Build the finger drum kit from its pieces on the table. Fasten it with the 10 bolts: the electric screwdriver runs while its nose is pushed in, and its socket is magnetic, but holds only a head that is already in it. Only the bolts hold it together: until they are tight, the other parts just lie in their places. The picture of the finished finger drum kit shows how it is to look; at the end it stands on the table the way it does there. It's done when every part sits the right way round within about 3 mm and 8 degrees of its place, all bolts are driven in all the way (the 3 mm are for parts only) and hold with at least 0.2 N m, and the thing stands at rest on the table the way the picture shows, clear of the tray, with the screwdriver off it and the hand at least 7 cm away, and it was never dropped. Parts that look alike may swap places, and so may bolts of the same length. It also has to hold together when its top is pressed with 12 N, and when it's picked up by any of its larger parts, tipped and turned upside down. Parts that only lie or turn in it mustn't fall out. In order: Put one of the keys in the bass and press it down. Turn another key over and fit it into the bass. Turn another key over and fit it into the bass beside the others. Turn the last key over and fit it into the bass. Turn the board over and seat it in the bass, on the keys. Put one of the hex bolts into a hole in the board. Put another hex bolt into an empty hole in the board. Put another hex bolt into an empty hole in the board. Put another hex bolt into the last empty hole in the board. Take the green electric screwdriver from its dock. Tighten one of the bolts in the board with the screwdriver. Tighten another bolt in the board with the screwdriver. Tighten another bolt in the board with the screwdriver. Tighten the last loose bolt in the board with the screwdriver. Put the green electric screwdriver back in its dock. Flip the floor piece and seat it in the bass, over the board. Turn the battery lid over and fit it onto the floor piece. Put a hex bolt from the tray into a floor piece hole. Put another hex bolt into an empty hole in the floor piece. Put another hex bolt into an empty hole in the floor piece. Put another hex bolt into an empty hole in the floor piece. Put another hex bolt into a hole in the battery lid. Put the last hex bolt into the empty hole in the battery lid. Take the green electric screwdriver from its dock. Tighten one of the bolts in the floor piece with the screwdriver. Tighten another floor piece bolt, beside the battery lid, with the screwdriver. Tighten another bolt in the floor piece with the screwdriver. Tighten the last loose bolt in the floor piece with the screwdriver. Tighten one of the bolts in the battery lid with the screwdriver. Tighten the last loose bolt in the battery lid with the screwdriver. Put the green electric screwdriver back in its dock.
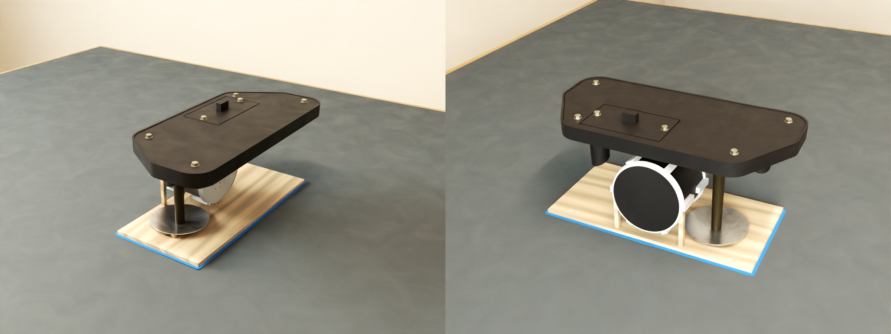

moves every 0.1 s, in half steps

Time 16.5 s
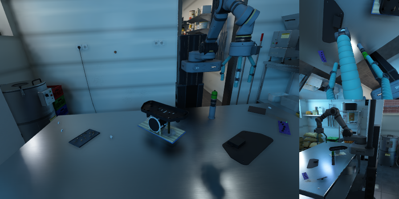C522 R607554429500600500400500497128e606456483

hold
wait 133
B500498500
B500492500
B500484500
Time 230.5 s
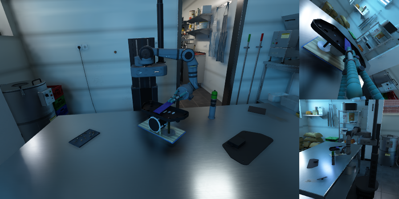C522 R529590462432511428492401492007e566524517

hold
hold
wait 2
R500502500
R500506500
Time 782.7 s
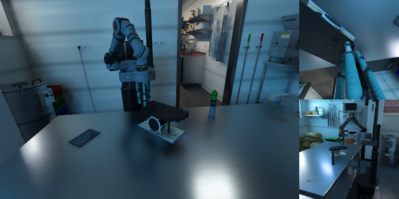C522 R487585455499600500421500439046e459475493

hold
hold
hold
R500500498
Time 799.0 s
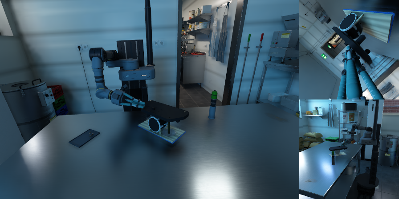C522 R484590455592524468478597508012e417515489

R502502502
R502502500
R500502500
hold
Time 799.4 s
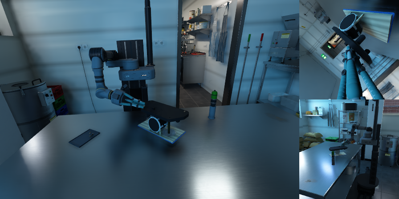C522 R484590455592524469477597508012e417515489

hold
hold
hold
hold
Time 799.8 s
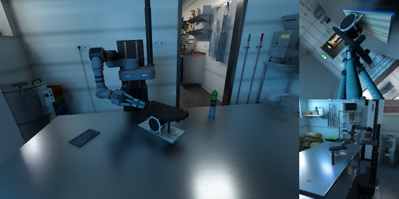C522 R484590455592524469477597508012e417515489

hold
hold
hold
R500504500
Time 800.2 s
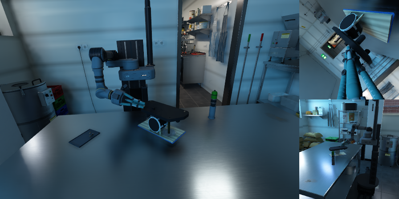C522 R484590455592524469478597508012e417515489

R500506500
R500506500500500502500
R500500500500500502500
hold
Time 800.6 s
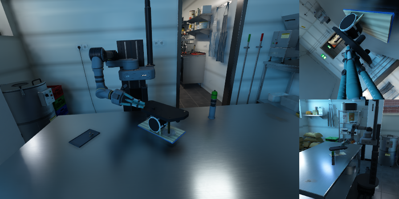C522 R484590455592524469477597508012e417515489

hold
hold
hold
hold
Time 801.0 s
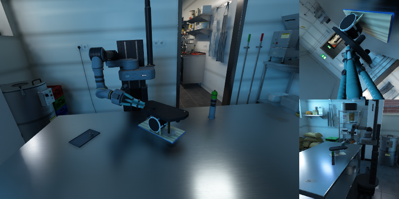C522 R484590455592524469477597508012e417514489

hold
R500500500500500500514
R500500500500500500506
hold
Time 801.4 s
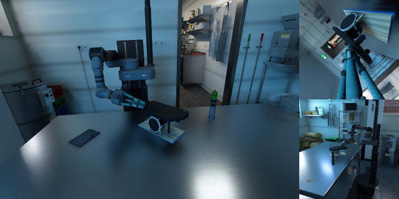C522 R484590455592524469477597508018e417514489

hold
hold
R500500500
R500498500
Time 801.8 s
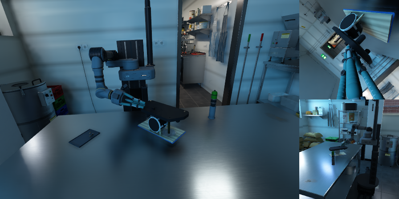C522 R484590455592524469477597508018e417514489

R497490496
R495478493
R489476484
R481480473
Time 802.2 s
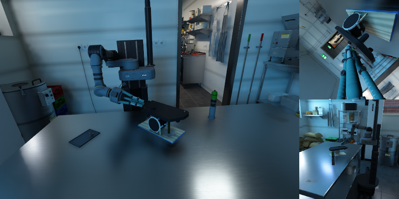C522 R482586452592524469477597508018e416511489

R478488472
R481492475
R489494484
R495498493
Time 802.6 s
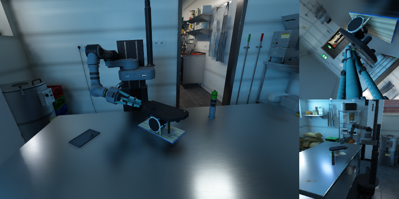C522 R479584448592524469477597508018e413510488

R500500498
hold
hold
hold
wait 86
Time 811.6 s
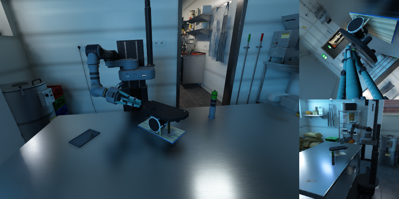C522 R479584448592524469477597508018e413510488

R487496498506500501500
R473492497513502502538
R450502493527502503500
R429518491542502504500
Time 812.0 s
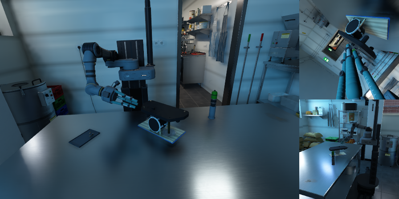C522 R471584447591530472476594523032e408507488

R414528488555504512500
R410534489563506522500
R410536489566512534500
R413538490563518541500
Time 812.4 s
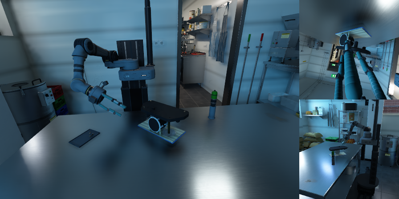C522 R451592445582556486464568564056e400500484

R417536492556522546500
R419532491550528549500
R420532489547534552500
R420532489541540553500
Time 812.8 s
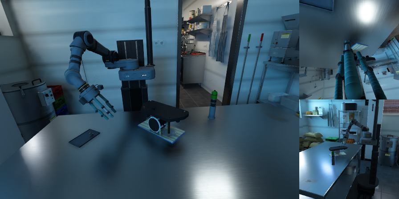C522 R433599443554584497466525591056e403491480

R416532488533546553500
R414534488526550552500
R410536487522556551500e527496481
R411536485515556548500
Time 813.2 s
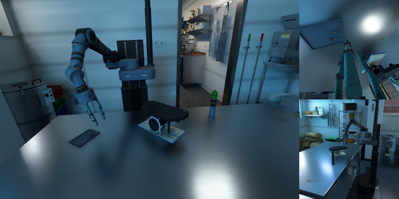C522 R414606440520598501501499600056e409488476

R420534487508550539500
R433534491504542532500
R454534495502526520500
R475532497500512510500
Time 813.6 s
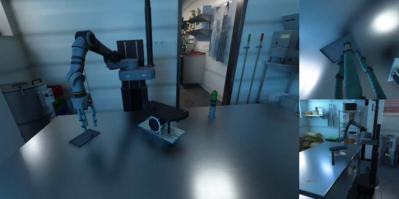C522 R401614438502600501528499596056e410492472

R488522500499504506500
R496508499
hold
hold
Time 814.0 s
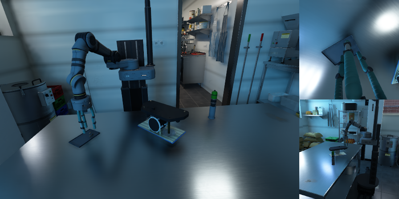C522 R400616438500600500528500596056e410494471

hold
hold
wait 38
R500502500500500500461
R500506500
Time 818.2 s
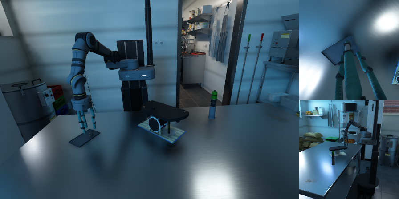C522 R400616438500600500528500596050e410494471

R500508500
R500508500500498500500
R500508500
R500510500500498500500
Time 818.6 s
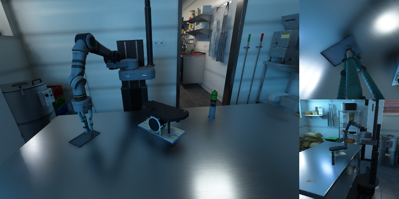C522 R400618438500600501527499596016e409495470

R500510500
R500508500
R500508500500498500500
R500508500
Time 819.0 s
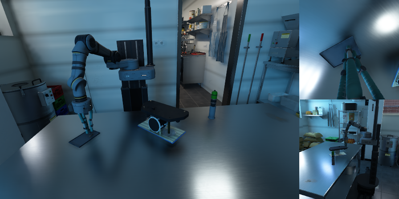C522 R400620438500600501526499597017e409497469

R500508500
R500508500
R500510500
R500510500
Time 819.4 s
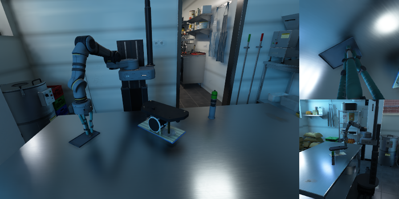C522 R400622438500600501526499597017e409498469

R500508500
R500508500
R500508500
R500508500
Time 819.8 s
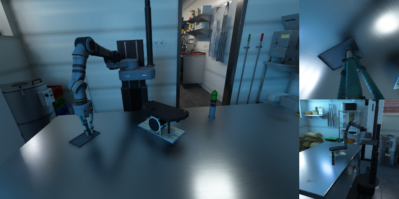C522 R400624438500600501526499597017e409500468

R500506500
R500500500
hold
hold
